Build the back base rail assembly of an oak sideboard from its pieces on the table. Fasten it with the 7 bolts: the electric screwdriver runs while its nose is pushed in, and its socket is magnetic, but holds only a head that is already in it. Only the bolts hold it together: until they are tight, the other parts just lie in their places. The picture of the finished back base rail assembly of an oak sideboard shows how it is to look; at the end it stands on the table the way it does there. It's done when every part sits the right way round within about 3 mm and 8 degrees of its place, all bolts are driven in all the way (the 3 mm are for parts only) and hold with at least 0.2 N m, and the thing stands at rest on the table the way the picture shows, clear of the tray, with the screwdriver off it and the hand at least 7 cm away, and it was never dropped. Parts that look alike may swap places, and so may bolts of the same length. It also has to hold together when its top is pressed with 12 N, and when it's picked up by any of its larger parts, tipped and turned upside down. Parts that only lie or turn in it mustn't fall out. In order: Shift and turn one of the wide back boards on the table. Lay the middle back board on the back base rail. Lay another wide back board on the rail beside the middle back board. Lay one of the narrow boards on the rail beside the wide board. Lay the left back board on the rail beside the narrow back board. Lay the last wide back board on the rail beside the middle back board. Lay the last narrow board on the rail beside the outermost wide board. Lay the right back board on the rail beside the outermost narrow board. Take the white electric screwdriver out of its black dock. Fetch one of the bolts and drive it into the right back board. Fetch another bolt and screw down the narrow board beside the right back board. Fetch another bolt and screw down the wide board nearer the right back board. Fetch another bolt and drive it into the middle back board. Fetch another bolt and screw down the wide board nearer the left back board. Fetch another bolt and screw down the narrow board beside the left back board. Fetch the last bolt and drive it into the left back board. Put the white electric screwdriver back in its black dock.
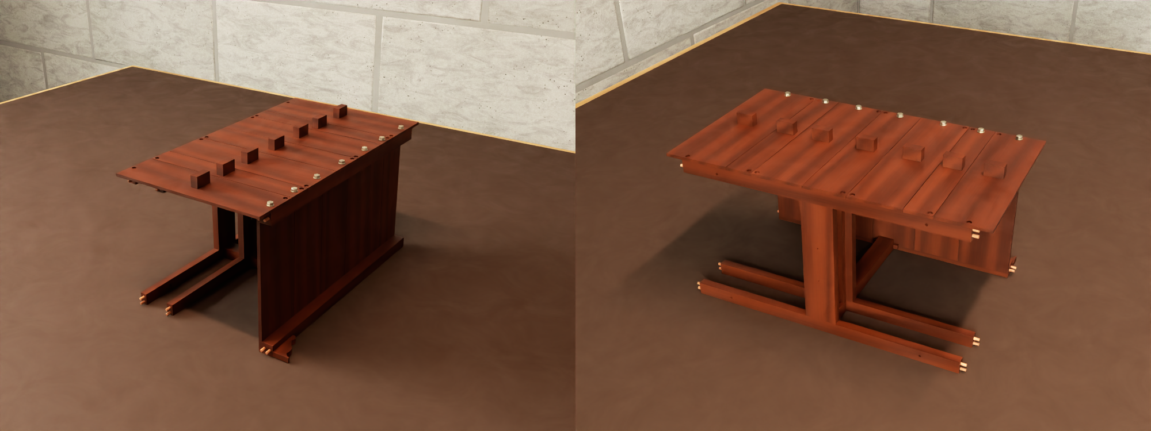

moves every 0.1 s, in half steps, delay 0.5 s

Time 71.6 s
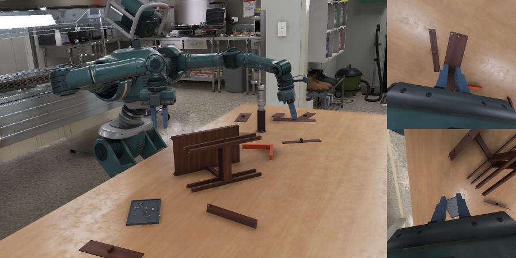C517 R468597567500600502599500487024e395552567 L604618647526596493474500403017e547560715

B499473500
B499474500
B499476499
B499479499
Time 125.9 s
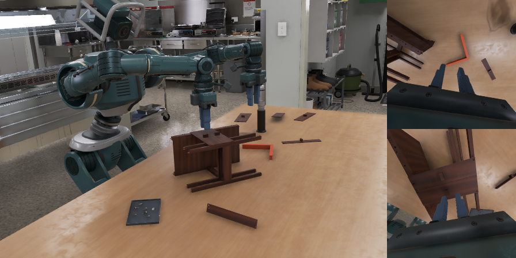C517 R508601578502600498534497406020e438540553 L559597636499600501572500569030e528553702

R498522398486534493500
R502530398486534493500
R503538400486534493500
R504542404486532490500
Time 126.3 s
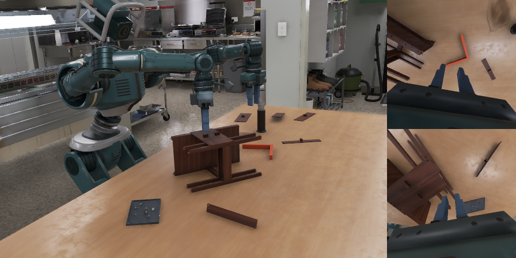C517 R507599556502599486503486401017e434537552 L558597636499600501572500569030e528553702

R502546405485534488500
R499552405485534488500
R495562417485532488500
R493568435486528490500
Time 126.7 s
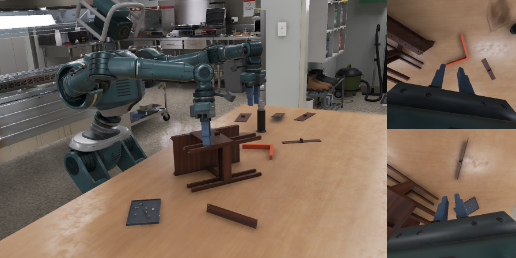C517 R507604534502597475476476406017e432540549 L558597636499600501572500569030e528553702

R496566457490520492500
R501556476494510494500
R502538489498504497500
R502522496
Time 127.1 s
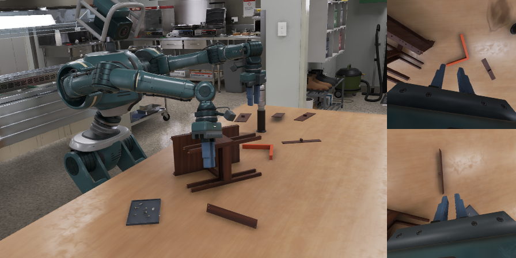C517 R507615514502594465452470418017e435548548 L558597636499600501572500569030e528553702

hold
hold
hold
hold
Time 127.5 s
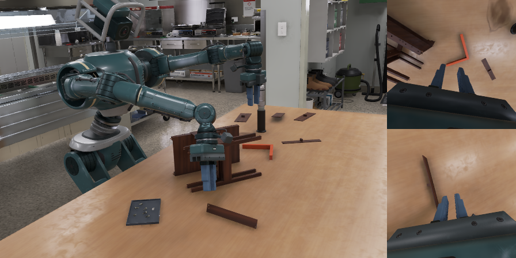C517 R506628505502591459440468427017e437556548 L559597636499600501572500569030e528553702

hold
hold
hold
hold
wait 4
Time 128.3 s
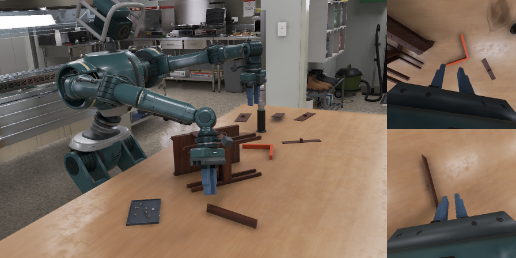C517 R507629505502591459440468427017e438558549 L558597636499600501572500569030e528553702

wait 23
R501502502
R507506510
R516516521
R529530536
R534544545
R525548534
R512548514
R501542497
R496536493
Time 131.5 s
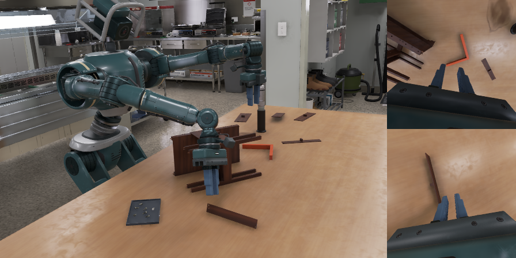C517 R509632508502591459440468427017e439559550 L558597636499600501572500569030e528553702

R496526493
R497516495
R499508498
hold
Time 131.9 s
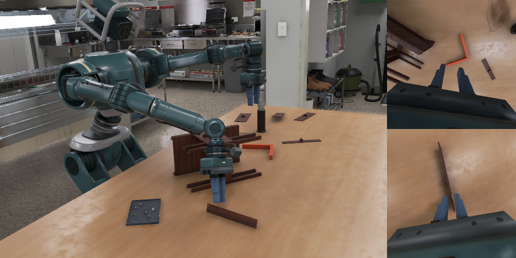C517 R513642514502591459440468427017e445566555 L558597636499600501572500569030e528553702

hold
R500498500500500500483
hold
hold
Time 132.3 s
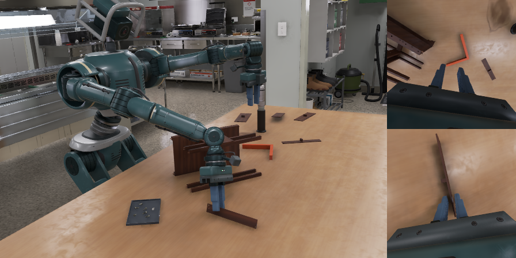C517 R513647513502591459440468426017e445570555 L558597636499600501572500569030e528553702

hold
hold
hold
hold
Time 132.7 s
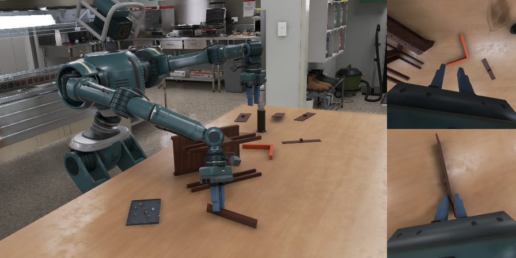C517 R513647513502591459440468426011e445570555 L558597636499600501572500569030e528553702

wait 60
R500496500 L498498497500496500494
R498486501 L490496492499488503500
R499466503e494468492 L479490483497474507500
R499442506502500499500 L469482470495458511500e497494485
R498422511505500497500 L459476455494444513500
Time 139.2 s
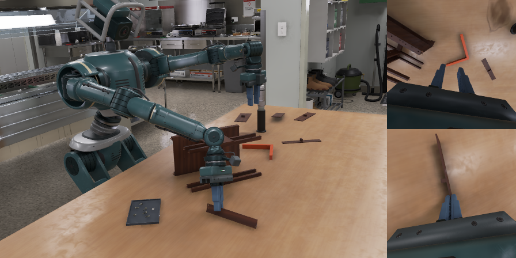C517 R513647513502591459440468427002e445570555 L558597636499600501572500569030e528553702

R496410519512502492500 L444468441495436515500
R492414534521500488500 L435470435498434518500
R487416549529500483500 L435466435498436518500
R479422559536500479500 L436468436498440518500
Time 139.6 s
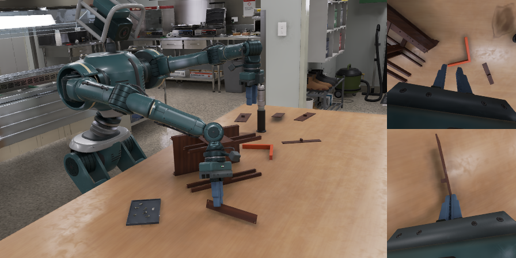C517 R513642513502591459440468426002e445566554 L555595633496600499561503579024e528553701

R475426567541502478500 L436468436500442519500
R473432571541502478500 L435470438504442521500
R473434575541500478500 L432470437504442521500
R472436578542500477500 L431470435504442521500
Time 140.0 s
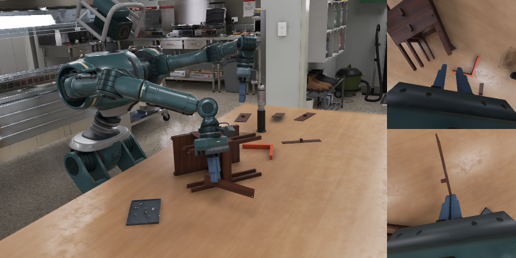C517 R511623519509595469438481424002e438553549 L543589620486599492518511598024e527550694

R471444584543500479500 L431472435505444523500
R470448592543500479500 L432476433508440526500
R466452594543500479500 L434480436510436529500
R466454594547500476500 L438486443512440528500
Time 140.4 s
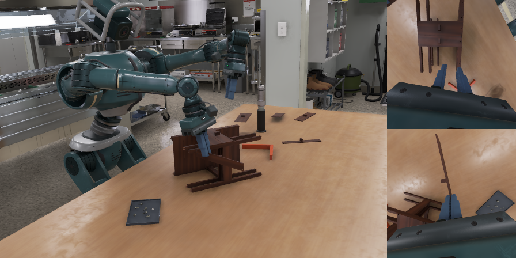C517 R506608534524597497437513424002e421546541 L528582605477596485473509596024e524548685

R466460594548500475500 L441498450510448527500
R467468591553498475500 L450512461509462521500e491502482
R470476589556498473500 L466524477505480511500
R474486573549498477500 L480526487
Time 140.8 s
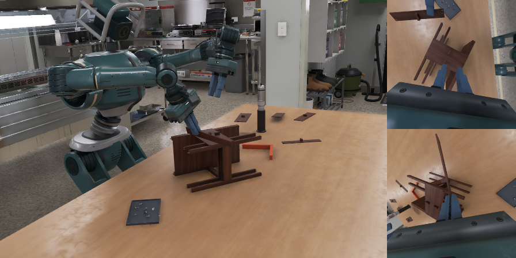C517 R499595552540588526442546433002e405546536 L514576590469592478434496575024e520545675

R482502545533500485500 L490522492
R489512524518500491500 L494514494
R494514509 L498508497
R498508501
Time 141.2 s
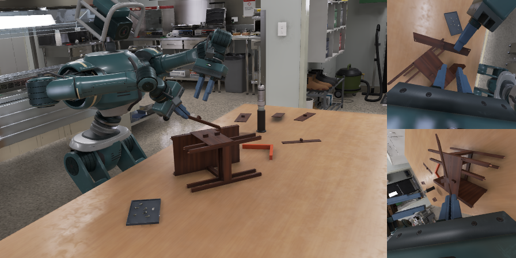C517 R492587573553565554453576455002e390553533 L502576580462588472415478548024e517545668

hold
hold
hold
hold
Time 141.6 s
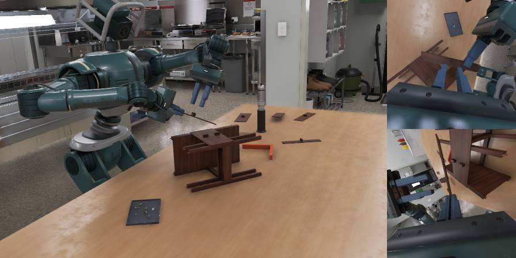C517 R488587582559546566462588472002e382561533 L500580578461588472415478547024e517547667

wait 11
L496510498
L489520495
L486530493497500499500
L485534491
L489528491
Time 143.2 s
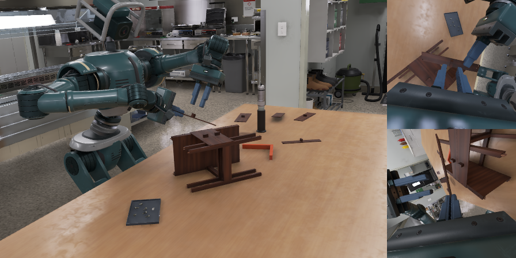C517 R488588582559546566462588472002e382561533 L500580578461588472415478547024e517547667

L490518492500502500500
L495510496
hold
hold
